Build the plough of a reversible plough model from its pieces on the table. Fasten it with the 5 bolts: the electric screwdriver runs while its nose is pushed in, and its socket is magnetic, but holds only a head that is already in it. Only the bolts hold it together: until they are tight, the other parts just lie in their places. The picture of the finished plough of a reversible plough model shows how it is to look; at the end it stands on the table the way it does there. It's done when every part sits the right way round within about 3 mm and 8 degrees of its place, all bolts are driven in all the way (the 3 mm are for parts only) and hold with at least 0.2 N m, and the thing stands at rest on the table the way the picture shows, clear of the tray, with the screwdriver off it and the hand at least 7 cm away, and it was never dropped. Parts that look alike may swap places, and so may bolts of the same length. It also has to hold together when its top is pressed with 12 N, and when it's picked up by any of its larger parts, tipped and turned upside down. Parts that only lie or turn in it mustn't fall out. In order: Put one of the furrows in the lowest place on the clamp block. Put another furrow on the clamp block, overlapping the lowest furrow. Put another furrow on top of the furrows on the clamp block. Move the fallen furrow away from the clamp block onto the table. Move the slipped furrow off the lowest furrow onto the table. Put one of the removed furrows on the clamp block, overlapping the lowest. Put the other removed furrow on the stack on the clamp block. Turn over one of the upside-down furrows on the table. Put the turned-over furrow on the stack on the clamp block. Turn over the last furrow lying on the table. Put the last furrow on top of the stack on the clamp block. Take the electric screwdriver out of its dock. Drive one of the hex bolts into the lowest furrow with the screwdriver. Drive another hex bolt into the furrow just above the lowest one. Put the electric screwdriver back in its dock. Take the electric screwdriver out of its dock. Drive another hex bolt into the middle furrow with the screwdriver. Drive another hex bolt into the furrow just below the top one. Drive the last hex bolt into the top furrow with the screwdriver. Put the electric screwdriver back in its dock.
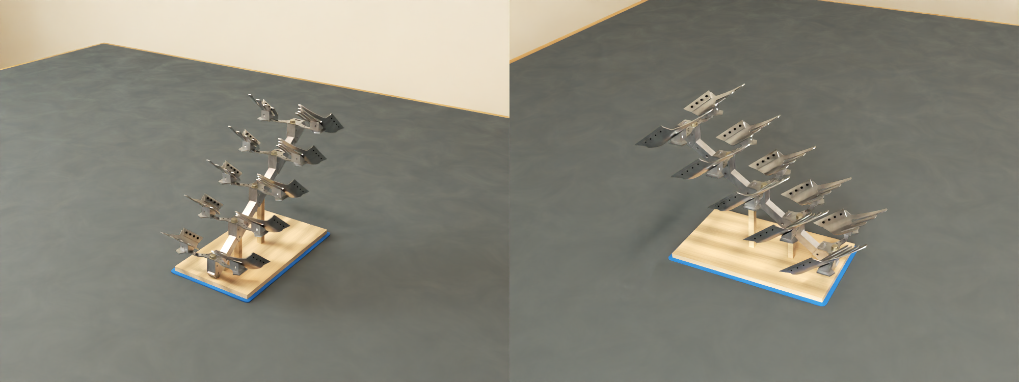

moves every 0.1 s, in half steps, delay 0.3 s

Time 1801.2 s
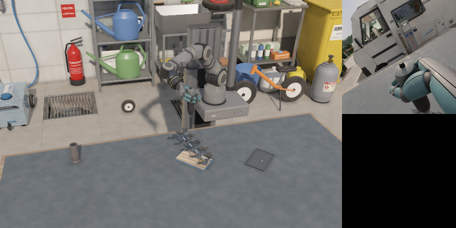C531 R533686595591533476470514405000t512531603i517545604m504542604e541671697

hold
hold
hold
hold
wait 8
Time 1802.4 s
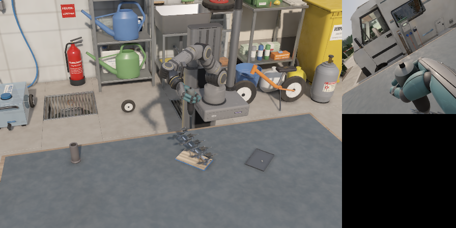C531 R533686595591533476470514405000t512531603i517545604m504542604e541671697

hold
hold
hold
hold
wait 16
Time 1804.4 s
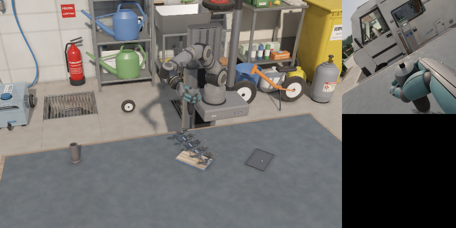C531 R533686595591533476470514405000t512531603i517545604m504542604e541671697

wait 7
Rt500503500
R502502501501500502500
R501508502499500504500
R501520502498500507500
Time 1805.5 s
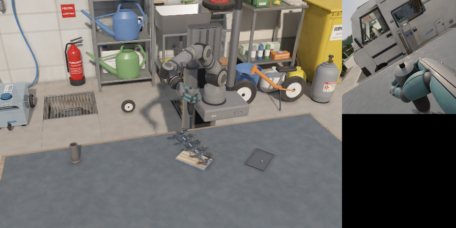C531 R533686595591533476470514405000t512531603i517545604m504542604e541671697

R501534502498500509500t501504499
R501546502
R501552502
R501552502
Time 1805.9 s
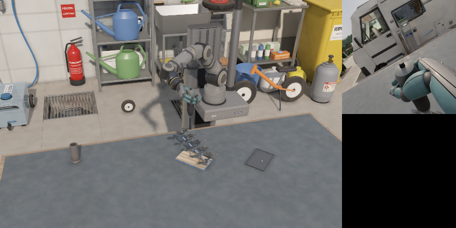C531 R533688595591534476470512405001t512530604i517545604m504542604e542671698

R501544502
R500532500
R500522500501500502500
R500512500
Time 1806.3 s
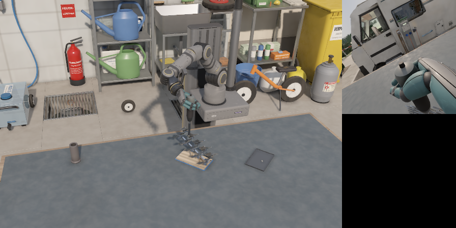C531 R533696596590536476470511405000t512531604i517545604m504542604e542671698

R501506502
hold
hold
hold
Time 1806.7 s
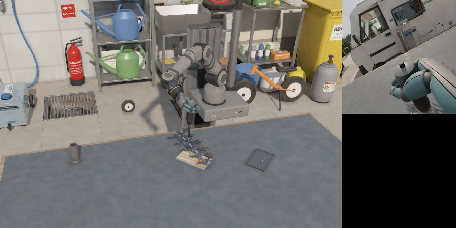C531 R533700596590536476470511405000t512531604i517545604m504542604e541671698

R500498500
hold
Rt502503499
hold
hold
Rt501503499
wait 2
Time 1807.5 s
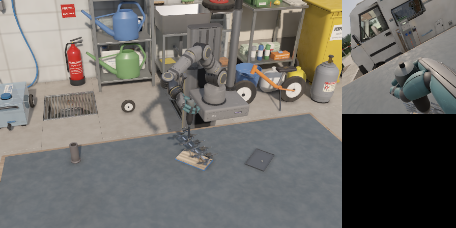C531 R533701596590536476470511405000t512531603i517545604m504542604e541671698

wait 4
Rt500502500
hold
hold
Rt501503499
hold
hold
hold
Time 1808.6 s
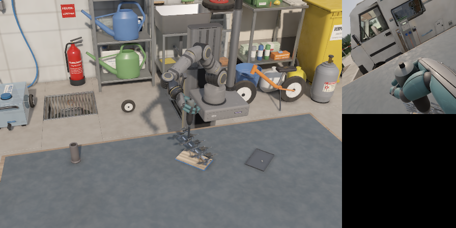C531 R533701596590536476470511405000t512531603i517545604m504542604e541671698

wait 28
R500500500
R501500498
R501502498
R501502496
R501502498
R501504498
R502504499
R502504499
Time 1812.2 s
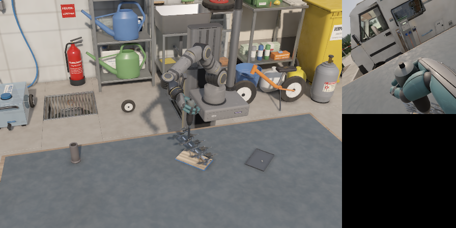C531 R533701595590536476470511405000t512531603i517545604m504542604e541671698

R500504500
R500504500
R500506500
R500498500
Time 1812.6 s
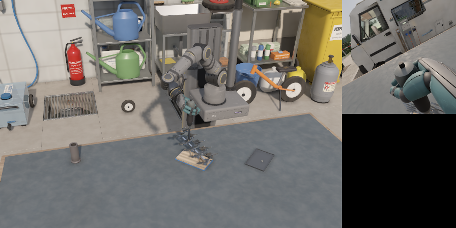C531 R533702595590536476470511405000t512531603i517545604m504542604e541671697

Rt500503500
hold
hold
hold
hold
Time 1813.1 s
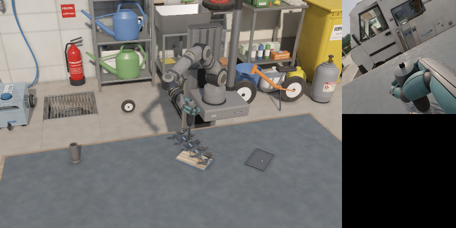C531 R533702595590537476470511405000t513531603i517545604m504542604e541671697

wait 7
R500498500
R500496500
R500492500
hold
R501494502
R501498502
R499502502
R498504501
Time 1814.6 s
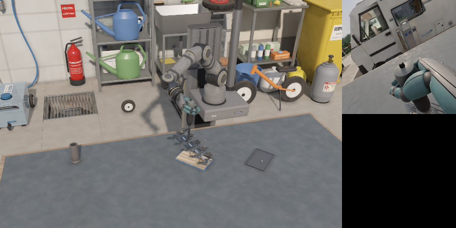C531 R533701595590536476470511405000t512530604i517545604m504542604e541671697

R500506500
R500506500
R500506500
R500498500
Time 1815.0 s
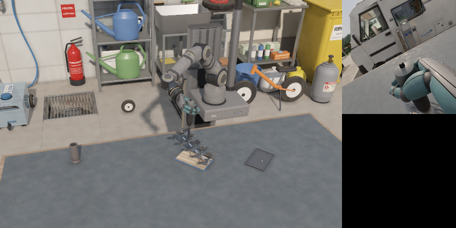C531 R533702595590536476470511405000t512530604i517545604m504542604e541671698

hold
Rt500504499
hold
hold
hold
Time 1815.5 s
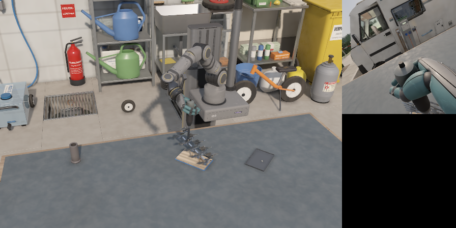C531 R533702596590537476470511405000t513530604i517545604m504542604e541671698

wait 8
R500496500
R500494500
R502494499
hold
R503498497
R501502498
R501504498
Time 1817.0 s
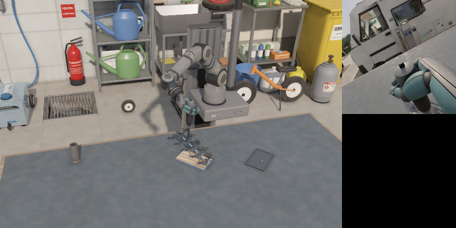C531 R533701595590536476470511405000t512531603i517545604m504542604e541671698

R500504500
R500504500
R500504500
R500504500
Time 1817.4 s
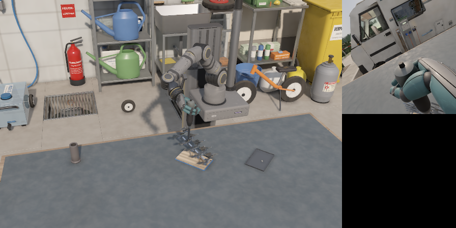C531 R533702595590536476470511405000t512531603i517545604m504542604e541671697

R501504502
hold
hold
hold
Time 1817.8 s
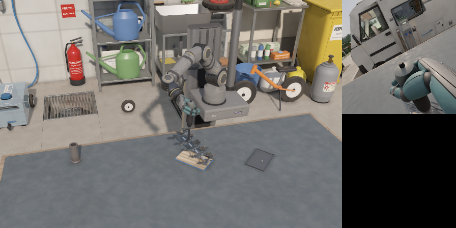C531 R533703595590536476470511405000t512531603i517545604m504542604e541672697

hold
hold
R500498500
hold
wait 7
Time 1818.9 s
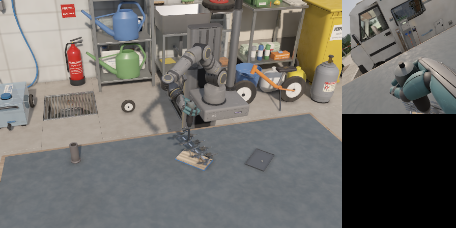C531 R533703595590537476470511405000t512531603i517545604m504542604e541671697

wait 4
Rt501504499
R499500498t502512496i500492497m500497499
R499504498t503521491i499486493m500494497
R500506500t503521491i499486493
R502508499t502518491
Rt502517492i496491496
hold
R499506498t502516493i497489495
hold
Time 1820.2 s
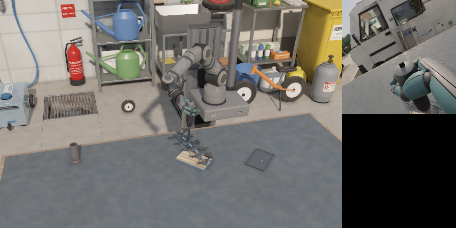C531 R533703596590537476470511405000t513535602i520541602m504539602e541671697

hold
R499506498i495491496
hold
Ri496490495
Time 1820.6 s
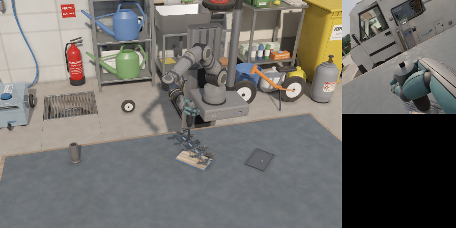C531 R533704595590537476470511405000t514535602i521541602m504538602e541672697

R500508500i499487493
hold
R500506500i499488494
Ri499489495m501497498
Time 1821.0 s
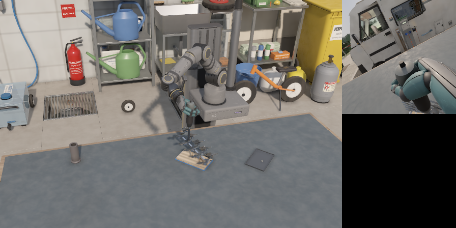C531 R533704595590537476470511405000t513535601i516543603m504538602e541672697

R499506498
Rm500497498
Rm499498499
R500508500
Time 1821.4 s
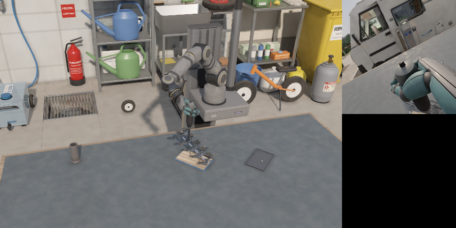C531 R533704595590537476470511405000t513535602i518542602m504538602e541672697

Ri502487494
hold
hold
hold
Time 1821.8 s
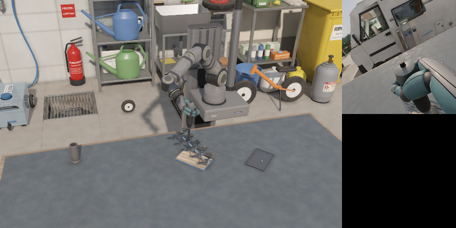C531 R533704595590537476470510405000t512535602i515543603m503538602e541672697

Rt502516493m501497498
hold
hold
hold
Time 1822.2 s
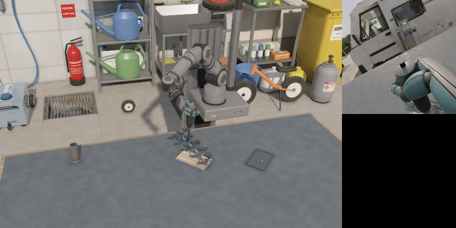C531 R533704595590537476470510405000t512535602i515543603m503538602e541672697

Rt502515494
hold
hold
Ri501488494
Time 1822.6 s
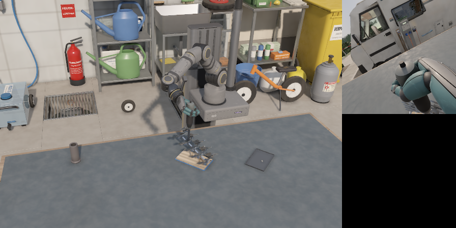C531 R533704595590537476470511405000t513535602i515543603m504538601e541672697

R500506500t501516493
Rm500497498
R499506498i498491496m500496498
Rt501517492i497491496m500496497
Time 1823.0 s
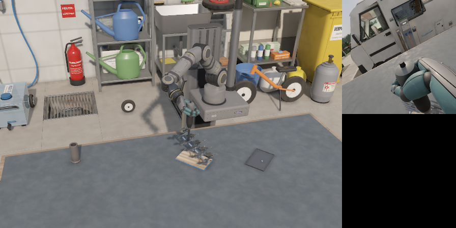C531 R533704595590537476470511405000t513535602i516542603m504537601e541672697

R499506498t502525487i497485492m500493495
Rt503525486i499482490
R500508500i499480488m500493495
Rt503524487i499481489
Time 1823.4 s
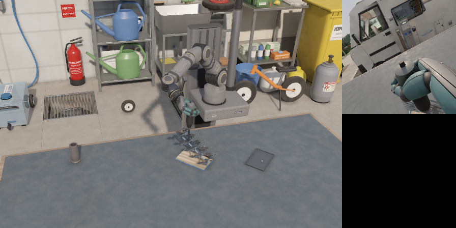C531 R533705595590537476470511405000t513535601i517542603m504537601e541672697

hold
hold
R499508498m500494496
hold
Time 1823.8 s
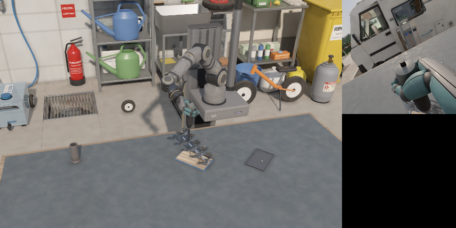C531 R533705595590537476470511405000t513537601i518542602m504536600e540672697

hold
R500508500
hold
R500508500m500493496
hold
hold
hold
R499510498
hold
Rm500493495
R500508500
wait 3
Rt503523488
Rt502521489i499483491
Rt501515494i499488494m500496497
R501506498t500508498i499492497m500498499
Rt499505499i500494498m500499499
Rt499504499i500496499m500500499
Rt499504499i500496499m499500500
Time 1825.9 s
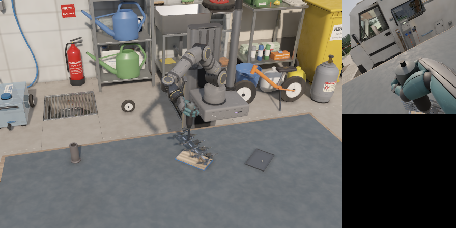C531 R533705595590537476470511405000t513536601i518542603m504535600e540672697

R500506500t499503499i499497499
R500496500t499502500i499497499m500501501
R500484500i500497499m501502501
R500482500t499502500i500497499
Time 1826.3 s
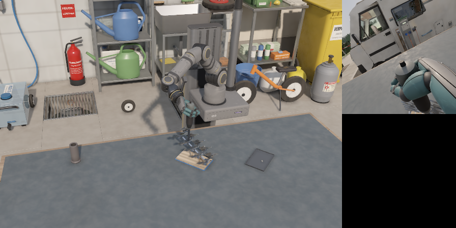C531 R533705595589537476470511405000t513534602i518544604m504537601e540672697

Ri500497499
Ri500497499
Rm499502502
hold
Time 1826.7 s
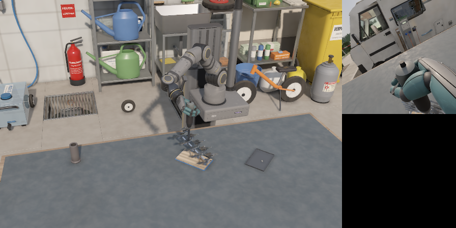C531 R533704595590537476470511405000t512532603i518545604m504539602e541672697

hold
Rt500503499
hold
hold
